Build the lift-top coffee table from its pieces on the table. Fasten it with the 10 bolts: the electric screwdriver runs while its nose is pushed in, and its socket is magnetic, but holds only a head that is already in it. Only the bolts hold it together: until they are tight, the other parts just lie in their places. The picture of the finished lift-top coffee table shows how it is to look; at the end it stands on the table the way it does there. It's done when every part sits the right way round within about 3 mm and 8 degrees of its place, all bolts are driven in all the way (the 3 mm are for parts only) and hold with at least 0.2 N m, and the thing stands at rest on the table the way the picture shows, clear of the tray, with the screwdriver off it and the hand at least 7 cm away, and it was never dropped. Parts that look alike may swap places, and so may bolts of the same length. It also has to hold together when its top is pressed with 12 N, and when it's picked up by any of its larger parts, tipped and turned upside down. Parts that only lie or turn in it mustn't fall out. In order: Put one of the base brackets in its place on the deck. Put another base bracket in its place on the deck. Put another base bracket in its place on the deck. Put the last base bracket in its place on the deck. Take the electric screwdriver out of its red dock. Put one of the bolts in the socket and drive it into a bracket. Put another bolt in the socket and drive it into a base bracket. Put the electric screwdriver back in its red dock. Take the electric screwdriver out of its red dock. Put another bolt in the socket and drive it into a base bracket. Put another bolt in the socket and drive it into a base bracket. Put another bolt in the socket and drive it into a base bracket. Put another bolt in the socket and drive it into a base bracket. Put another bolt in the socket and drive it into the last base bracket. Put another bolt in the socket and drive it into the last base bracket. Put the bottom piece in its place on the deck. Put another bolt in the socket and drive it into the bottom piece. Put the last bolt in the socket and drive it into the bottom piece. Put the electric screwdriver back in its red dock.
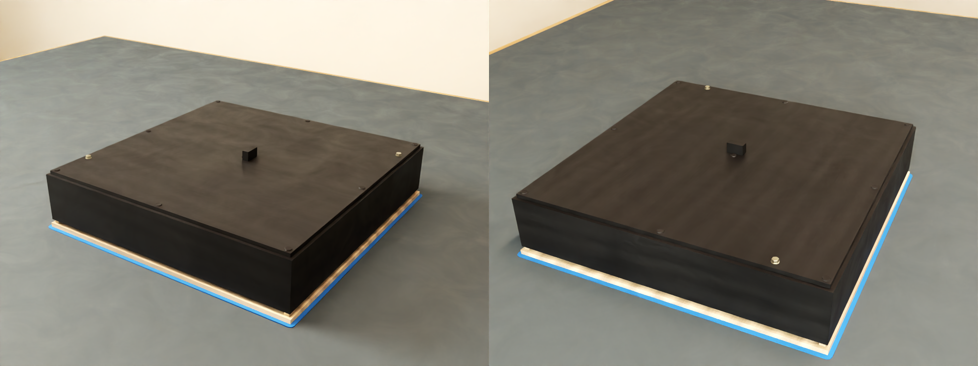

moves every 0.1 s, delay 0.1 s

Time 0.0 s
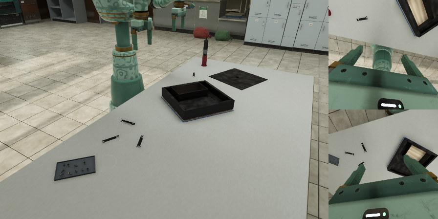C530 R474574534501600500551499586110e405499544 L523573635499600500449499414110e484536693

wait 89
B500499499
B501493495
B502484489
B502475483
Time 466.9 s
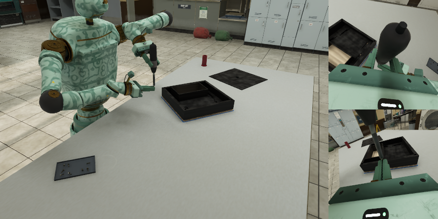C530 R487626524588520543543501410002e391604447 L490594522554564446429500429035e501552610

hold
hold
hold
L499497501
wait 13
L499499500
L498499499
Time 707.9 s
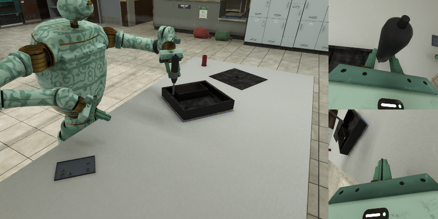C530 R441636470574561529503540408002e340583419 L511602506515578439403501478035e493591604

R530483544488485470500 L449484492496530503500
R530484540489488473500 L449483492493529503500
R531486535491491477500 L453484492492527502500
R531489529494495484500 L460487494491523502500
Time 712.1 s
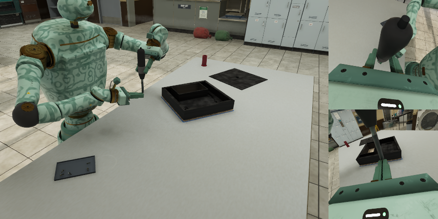C530 R474625502588520542543501410002e377606425 L473595500463566435413500549035e492598597

L500499501
hold
hold
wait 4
L500498501500499500500
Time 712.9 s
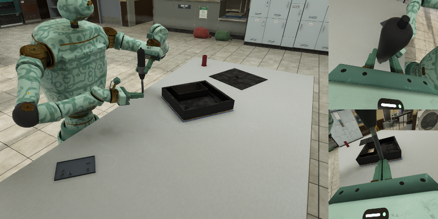C530 R474625502588520542543501410002e377606425 L473595500463566435413500550035e492598597

L500499500500492500500
L500499499500484499500e501503507
L500499500500481499500
L500498501499481500500
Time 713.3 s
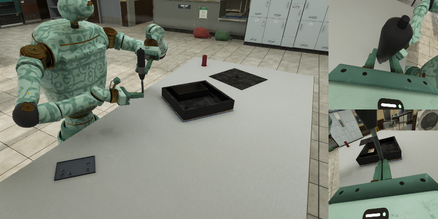C530 R474625502588520542543501410002e377607425 L473595500474567430406500535035e492598599

L500497500499481500500
L500498500500482500500
L501498500499482500500
L502498501499482500500
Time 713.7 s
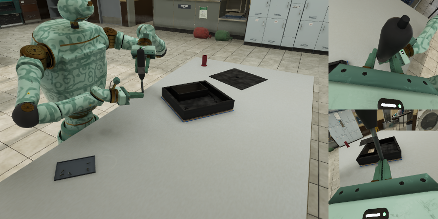C530 R474625502589519542543501410001e377607425 L474595500495567426400500506035e492596601

L500498501500482500500
L499498500500481499500
L500498499499481499500e501489487
L501498500499482500500
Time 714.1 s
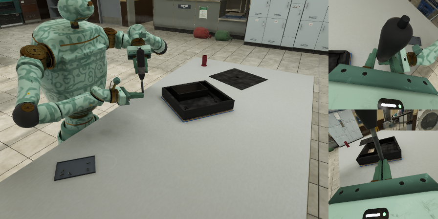C530 R474625502589519542543501410002e377607425 L474595500517567427403501478035e493591599

L501498501499481500500
L501498501499481500500
L500498500499482500500
L500498500500482499500
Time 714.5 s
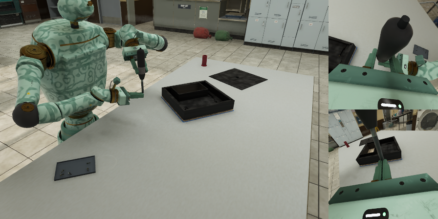C530 R474625502589519542543501410001e377607425 L475595500536567435413500451035e494584593

L501498500499481499500
L501498501499483500500
L500498501499490500500
hold
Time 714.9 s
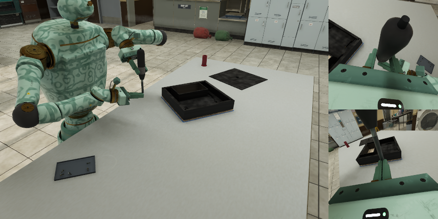C530 R474625502589519542543501410001e377607425 L476595500552567447428500430035e493573584

L499497500
hold
hold
hold
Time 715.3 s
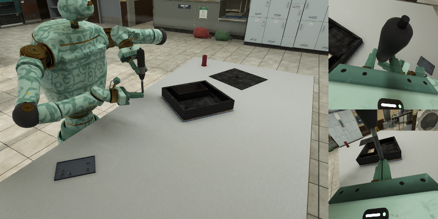C530 R474625502589519542543501410001e377607425 L476595500552567448429500430035e493572583

hold
hold
hold
hold
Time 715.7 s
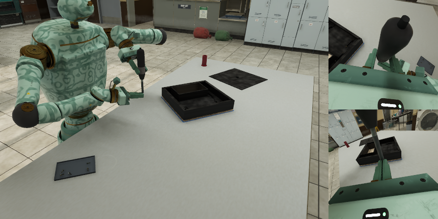C530 R474625502589519542543501410002e377607425 L476595500552567448429500430035e493572583

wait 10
R500499500
hold
R500500501499500500514
R499500501499500500510
hold
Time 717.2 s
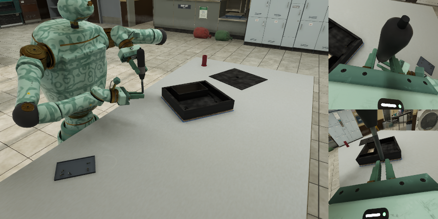C530 R474625502589520542543500410014e378606425 L476595500552567447429500430035e493572583

hold
R500499500
hold
R499499500
R497499499
R491500497
